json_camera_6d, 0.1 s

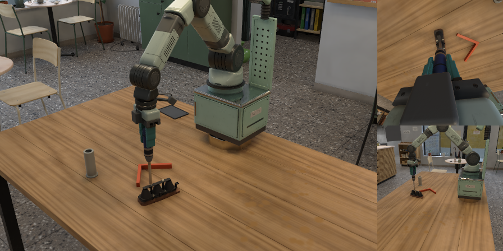R -135 51 1352, -1 90 44, -54 -37 75, 31. Camera 883, -1 -89 -45
{"arm": {"position": [-0.135, 0.051, 1.352], "rotation": [-0.839, 0.232, -0.491, -0.543, -0.370, 0.754], "gripper": 0.031}}

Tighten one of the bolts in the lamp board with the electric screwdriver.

{"arm": {"position": [-0.135, 0.051, 1.352], "rotation": [-0.839, 0.232, -0.492, -0.543, -0.370, 0.754], "gripper": 0.000}}
